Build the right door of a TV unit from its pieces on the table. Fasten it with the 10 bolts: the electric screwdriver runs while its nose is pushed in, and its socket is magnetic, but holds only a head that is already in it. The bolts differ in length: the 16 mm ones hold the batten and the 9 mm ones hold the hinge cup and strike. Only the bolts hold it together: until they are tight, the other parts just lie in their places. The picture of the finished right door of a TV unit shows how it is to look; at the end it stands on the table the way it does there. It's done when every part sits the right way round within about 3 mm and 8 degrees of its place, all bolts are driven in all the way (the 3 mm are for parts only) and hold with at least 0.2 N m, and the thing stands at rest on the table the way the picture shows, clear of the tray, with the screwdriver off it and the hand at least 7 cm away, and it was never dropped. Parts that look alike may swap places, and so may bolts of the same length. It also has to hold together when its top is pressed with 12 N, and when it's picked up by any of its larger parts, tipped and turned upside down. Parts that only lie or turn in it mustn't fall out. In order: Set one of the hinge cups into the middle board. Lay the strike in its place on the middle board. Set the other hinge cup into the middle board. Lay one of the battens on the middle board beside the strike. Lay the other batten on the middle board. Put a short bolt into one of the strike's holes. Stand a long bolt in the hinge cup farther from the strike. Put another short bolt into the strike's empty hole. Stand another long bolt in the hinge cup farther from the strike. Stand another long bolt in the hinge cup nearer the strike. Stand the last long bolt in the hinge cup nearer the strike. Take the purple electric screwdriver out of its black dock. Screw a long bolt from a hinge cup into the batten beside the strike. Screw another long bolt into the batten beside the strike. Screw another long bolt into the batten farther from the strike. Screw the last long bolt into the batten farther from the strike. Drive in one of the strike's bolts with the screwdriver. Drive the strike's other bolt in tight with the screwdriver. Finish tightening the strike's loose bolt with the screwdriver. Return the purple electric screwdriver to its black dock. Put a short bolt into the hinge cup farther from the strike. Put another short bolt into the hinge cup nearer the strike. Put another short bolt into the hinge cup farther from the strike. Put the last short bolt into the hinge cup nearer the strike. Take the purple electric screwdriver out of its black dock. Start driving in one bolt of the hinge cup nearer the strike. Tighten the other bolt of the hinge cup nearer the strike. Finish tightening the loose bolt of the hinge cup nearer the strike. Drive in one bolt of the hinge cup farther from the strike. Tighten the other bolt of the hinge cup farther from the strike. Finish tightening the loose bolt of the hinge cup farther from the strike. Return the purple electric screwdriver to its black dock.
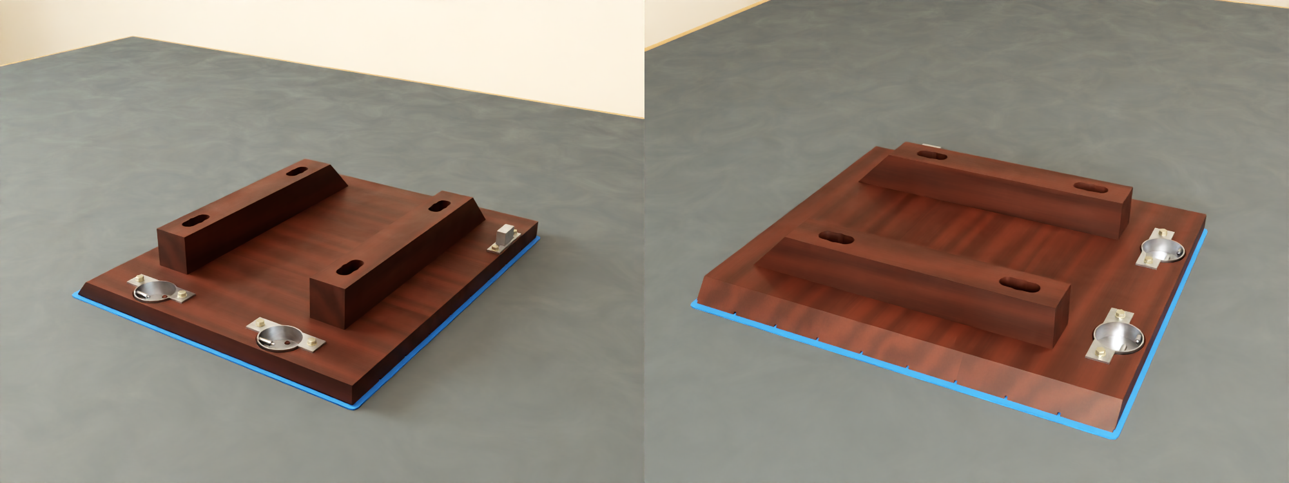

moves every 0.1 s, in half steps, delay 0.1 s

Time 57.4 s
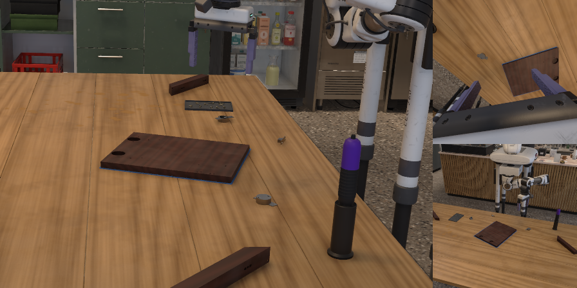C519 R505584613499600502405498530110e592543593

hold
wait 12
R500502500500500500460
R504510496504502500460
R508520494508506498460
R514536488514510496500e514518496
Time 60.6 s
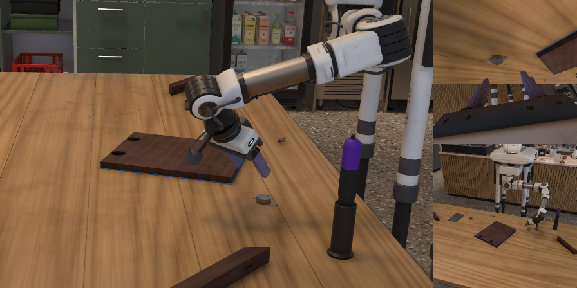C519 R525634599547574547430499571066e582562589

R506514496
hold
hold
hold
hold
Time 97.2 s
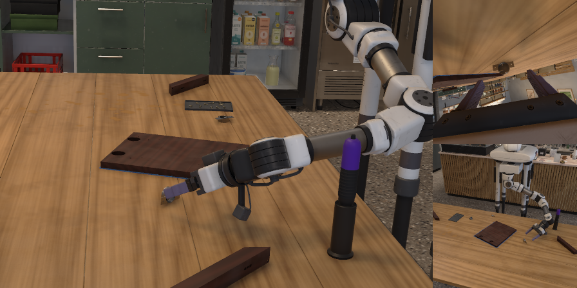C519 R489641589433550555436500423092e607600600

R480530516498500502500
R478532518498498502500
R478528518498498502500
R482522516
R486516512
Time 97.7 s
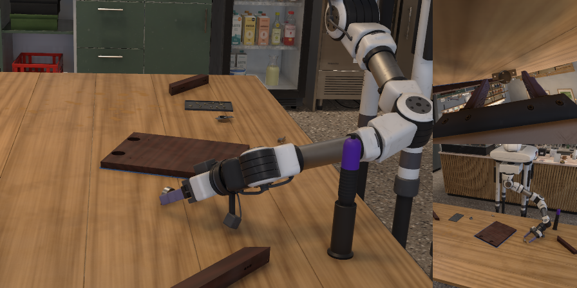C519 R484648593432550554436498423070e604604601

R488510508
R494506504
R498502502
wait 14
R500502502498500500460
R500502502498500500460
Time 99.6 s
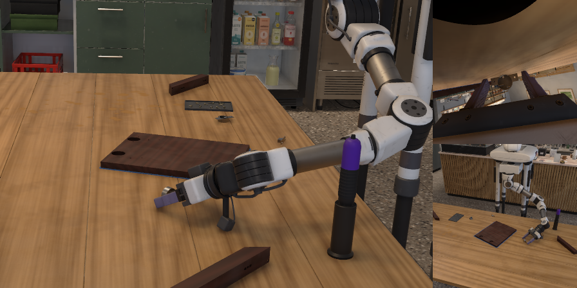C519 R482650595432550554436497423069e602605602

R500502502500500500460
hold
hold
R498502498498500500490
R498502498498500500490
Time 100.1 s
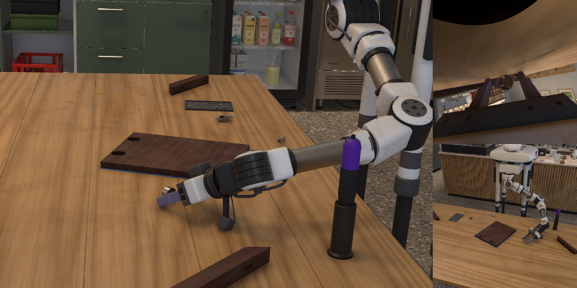C519 R482650596433550554436498423056e602605602

R498502498500498500490
hold
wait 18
R498500498498500500500
R500486500
R498470504
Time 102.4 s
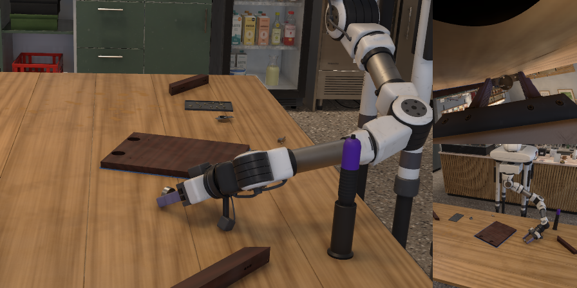C519 R482650596433550554436498423056e602605602

R492460516492496492500
R483462530486492482500
R477472545481490474500
R475484551481490472500
R473492553479488470500
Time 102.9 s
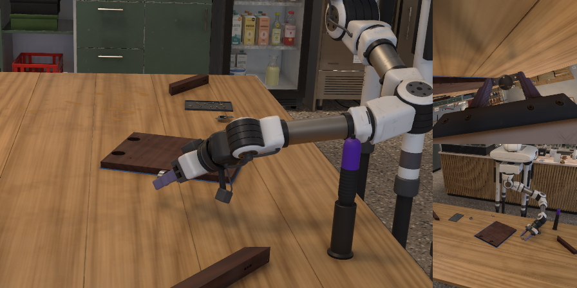C519 R479642601436562546440497420056e603592596

R471494553479488470500
R471494553481488468500
R473492551481488468500
R473492551481488468500
R473492549483488468500
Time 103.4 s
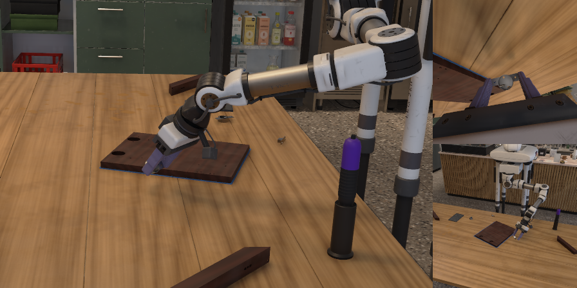C519 R472640615453584527448498415056e586564589

R473494549483488466500
R475496551483488466500
R473494555483488466500
R471494557485488466500
R471496555485488466500
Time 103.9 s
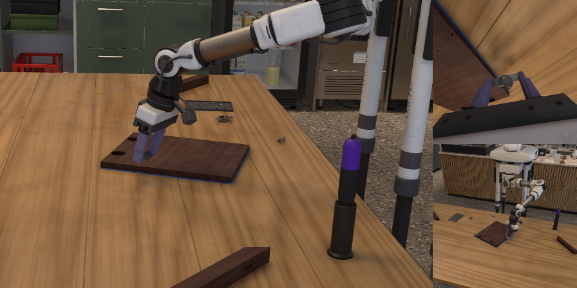C519 R465639629478597509456499410056e557548595

R471496553487488466500
R471494553487488466500
R471496555487490464500
R473496555487490464500
R473496553489488464500
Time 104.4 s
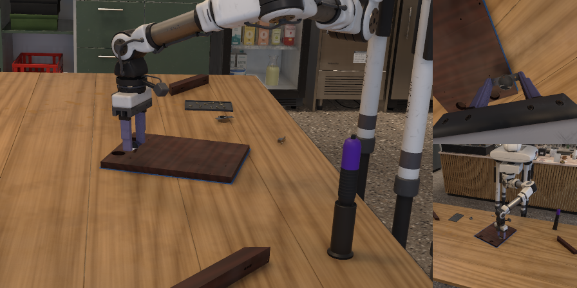C519 R458637643509600496466500406056e529545610

R471496553489488466500
R471502555491490466500
R473510553493490474500
R479520544496490484500
R487524526500494498500
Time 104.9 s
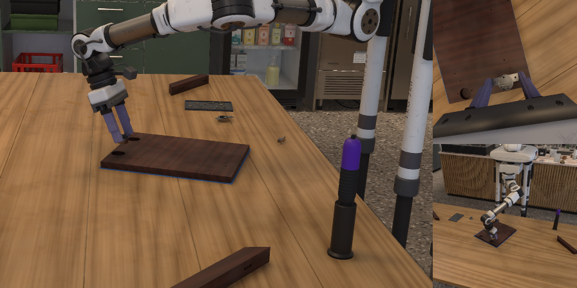C519 R451637657538592491476500403056e508554631

R494522510502498510500
R498514500
hold
hold
hold
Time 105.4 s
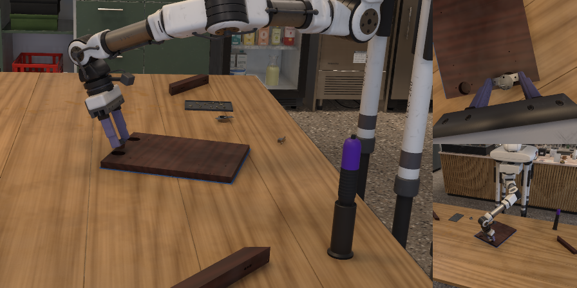C519 R449642660537593492478500402056e506556633

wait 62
R500502500
R500506496
R500508494
R500508494500502502500
R500508496
R500508496
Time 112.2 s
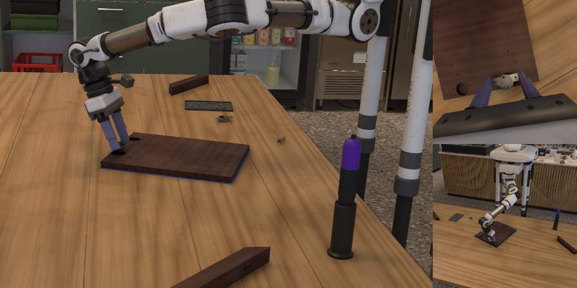C519 R449643659536593492478500402056e506557633

R500506496
R500504496
R500502498
R500502500
R500504500
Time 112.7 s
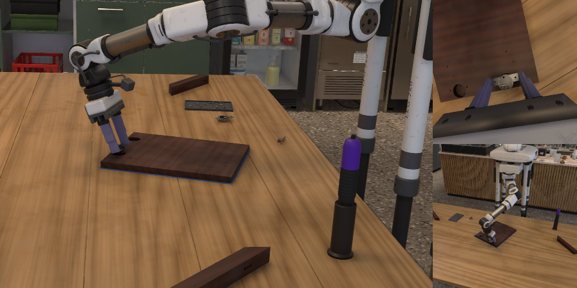C519 R449645659536593492477500403056e506558633

hold
R500502498
R500502498
hold
R502502500
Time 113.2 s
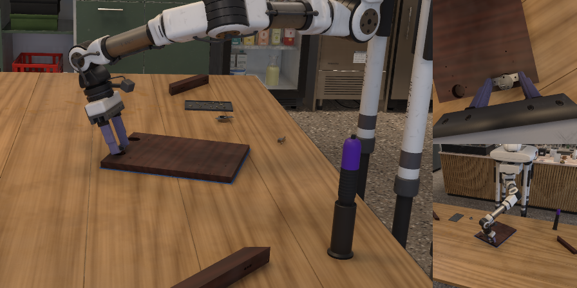C519 R449645658536593492477500403056e506558633

hold
R504500500
R504500498
hold
R502502498500502496500
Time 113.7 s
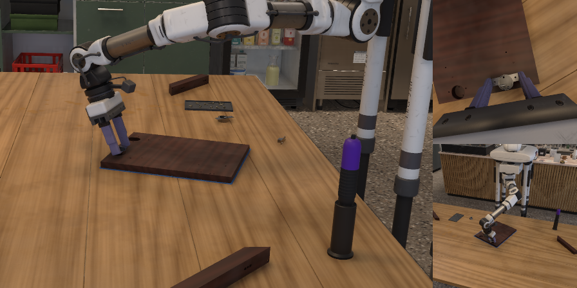C519 R450646658536593492477500403056e507558632

R502502498498502492500
R502504498498500490500
R502504498498500490500
R502504500498500492500
R500504498498500492500
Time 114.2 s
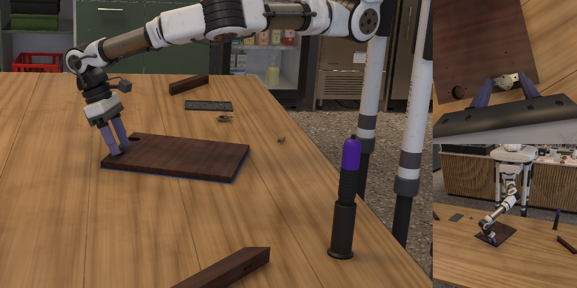C519 R449646658541591491477501403056e505560635

R500504498498500492500
R500506498498500492500
R500506498498500494500
R500506498498500494500
R500504498498500494500
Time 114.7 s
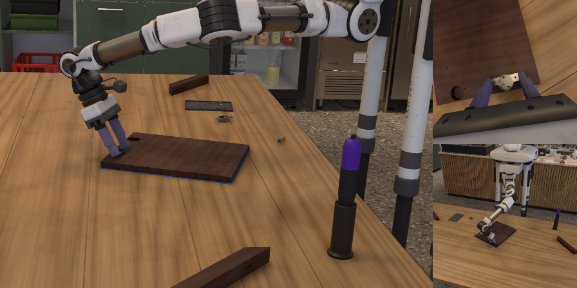C519 R449646658546588490477501403056e503563639

hold
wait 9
R500504496500500500515
hold
hold
hold
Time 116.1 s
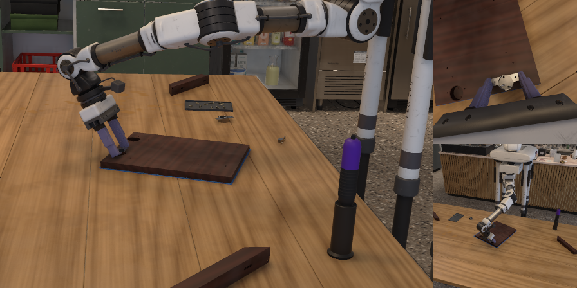C519 R449646658548587489477500403056e502564641

hold
hold
hold
hold
hold
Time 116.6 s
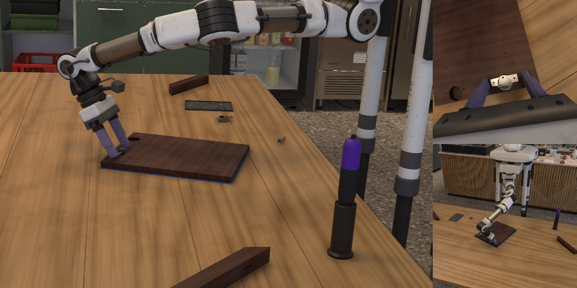C519 R449646658548587488477500403071e502564641

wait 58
R500498500
R502490500
R506488500
R510492500
R514498500
R516500500
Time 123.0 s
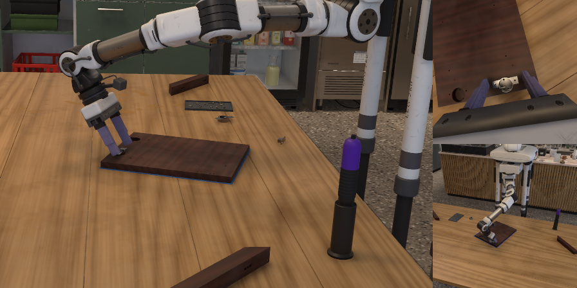C519 R451645658548587489477500403071e502562639

hold
hold
hold
R500500500500500500464
hold
hold
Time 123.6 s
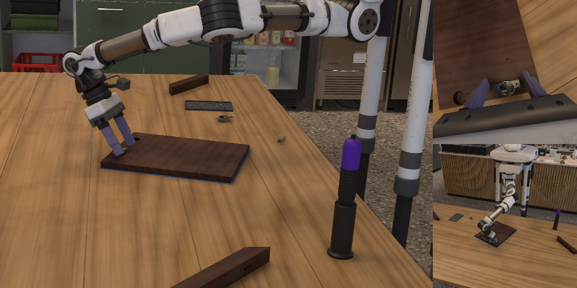C519 R452645658548587489477500403069e504561637

hold
hold
hold
hold
R500504500
R500506502
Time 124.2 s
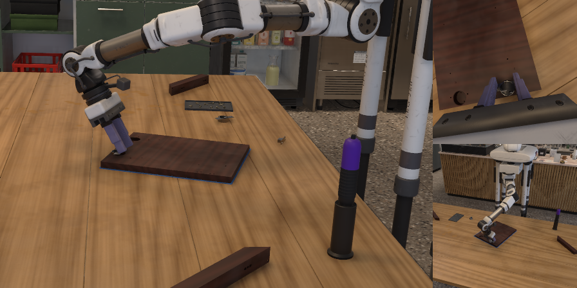C519 R452645658548587489477500403035e504561637

R500510502
R500512502
R500514500
R500518500
R498518500
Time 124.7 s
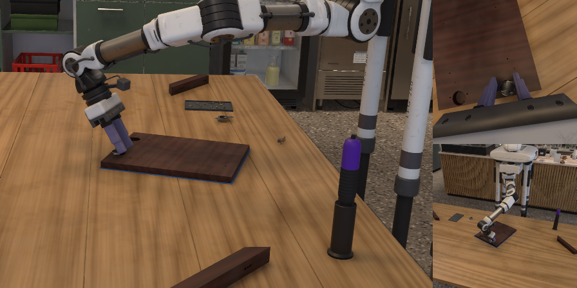C519 R452645658548587488477500403035e503562638

R498512500
R498512498
hold
R500512500
R502512500
R500512502
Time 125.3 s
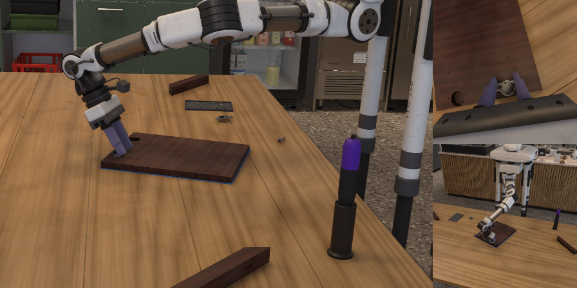C519 R452646658549586488477500403035e503562638

hold
R498512502
R498512498
R498512496
hold
R498512498
R500508500
R500498500
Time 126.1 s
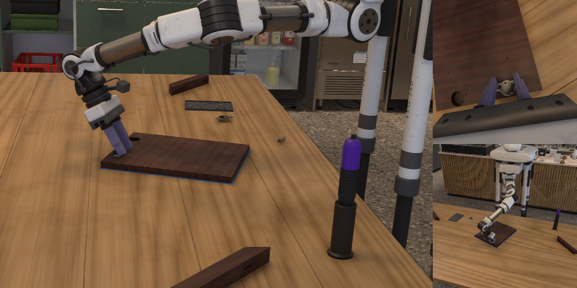C519 R452646658549586489477500403035e503563638

R500492500
R500490498
R500492498500500500536
hold
hold
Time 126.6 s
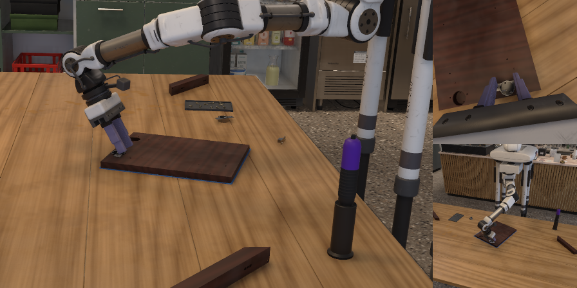C519 R452645657549587489477500403035e504561637

hold
hold
hold
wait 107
R500498502
R502484502
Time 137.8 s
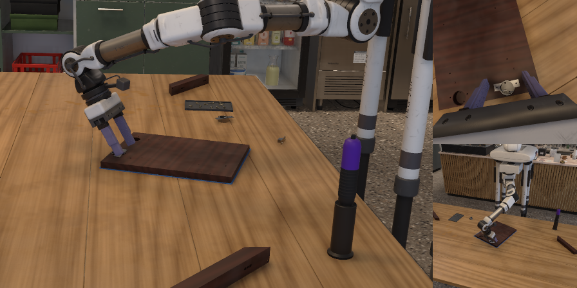C519 R452645657549587489477500403071e503561637

R510474508500500500491
R532474519500500498500
R555484535500502494500
R573492544498504490500
R583498550498504490500
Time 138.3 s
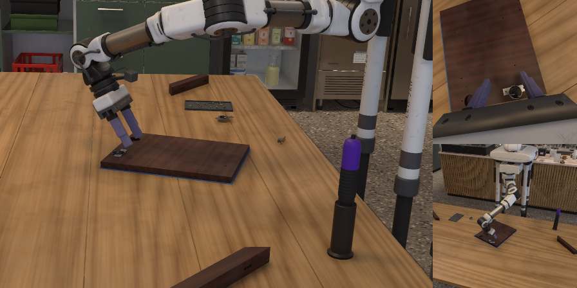C519 R459640661550586488476500403062e506556634

R587502552498502490500
R585502550498502490500
R585502548498502488500
R585502548498502488500
R587502550498502490500
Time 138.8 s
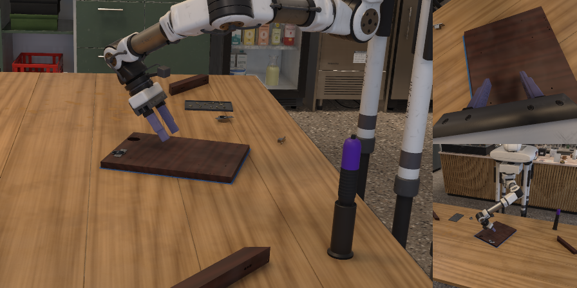C519 R481640674557581484473500404062e508553630

R587500552498504490500
R587500552498504490500
R585500552498502488500
R587498550498502490500
R589496550498502490500
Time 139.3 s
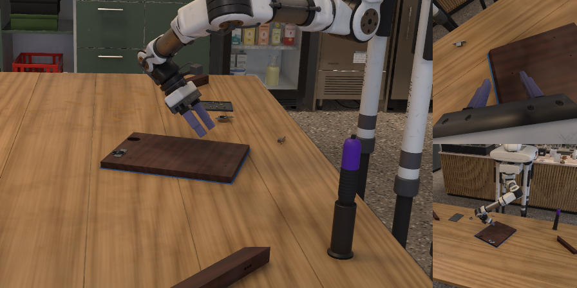C519 R503640687563575480470500404062e508553631

R589498550498504490500
R589500550498504490500
R589502550498502490500
R587502548498502490500
R577502544498502490500
